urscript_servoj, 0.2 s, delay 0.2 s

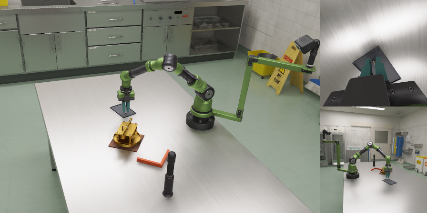R joints 40 46 -48 97 -122 -65 59, 128 -432 42, 0 0 -100, 60 -80 0, 13. Camera 1715 333 1079, -82 -28 -50, -36 93 7
servoj([0.6912, 0.8097, -0.8363, 1.6877, -2.1239, -1.1431, 1.0237])
rq_move(219)

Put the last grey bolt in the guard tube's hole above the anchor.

servoj([0.6949, 0.8178, -0.8315, 1.6928, -2.1188, -1.1302, 1.0112])
